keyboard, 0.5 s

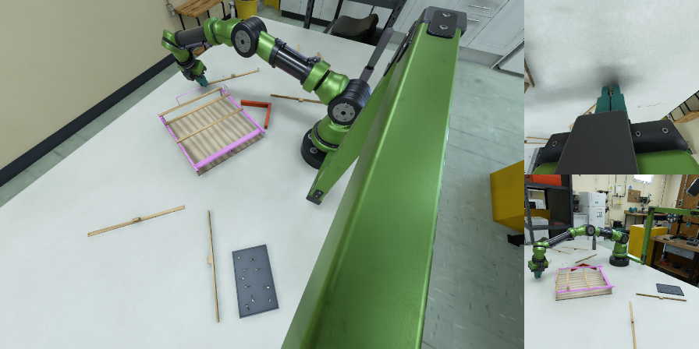R -269 506 754, 15 92 37, -93 0 36, 6. Camera 528, 0 88 47, 100 0 0

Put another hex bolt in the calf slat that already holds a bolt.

> d2 f5 w3 x2
